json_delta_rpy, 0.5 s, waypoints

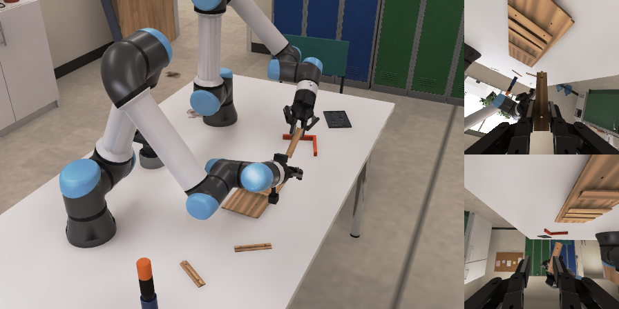R 555 -39 146, 0 90 -43, -100 -1 -1, 36. L 508 155 178, 14 -85 -51, 85 36 -38, 22. Camera 1014 -1300 1013, -40 76 -52, 89 45 -2

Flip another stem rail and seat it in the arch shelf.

{"right": {"position": {"x": 0.2, "y": -0.8, "z": 0.1}, "rotation": {"roll": 0.0, "pitch": 0.1, "yaw": 0.0}}, "left": {"position": {"x": 41.6, "y": -88.8, "z": 17.5}, "rotation": {"roll": 0.6, "pitch": -20.4, "yaw": -18.9}, "grip": 0.20}}
